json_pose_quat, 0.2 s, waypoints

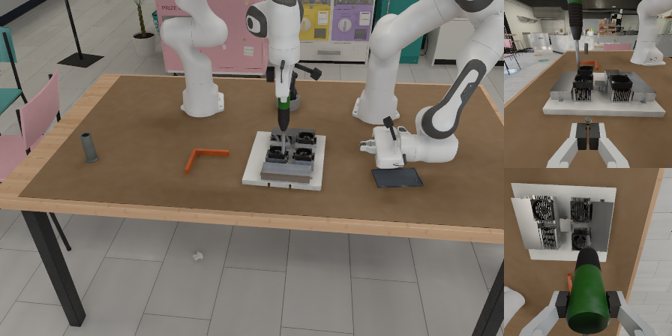R 481 19 299, 0 2 -100, 100 0 0, 37. L 450 279 104, -1 -100 -1, -100 1 0, 2. Camera 1746 107 939, -80 -12 -59, -13 99 -3
{"right": {"position": [0.481, 0.019, 0.299], "rotation": [0.005, -0.708, -0.706, -0.006], "gripper": 0.037}, "left": {"position": [0.450, 0.279, 0.104], "rotation": [0.498, 0.501, -0.505, 0.497], "gripper": 0.002}}

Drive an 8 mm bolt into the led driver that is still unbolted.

{"right": {"position": [0.481, 0.019, 0.300], "rotation": [0.006, -0.708, -0.706, -0.007], "gripper": 0.000}, "left": {"position": [0.449, 0.279, 0.104], "gripper": 0.004}}
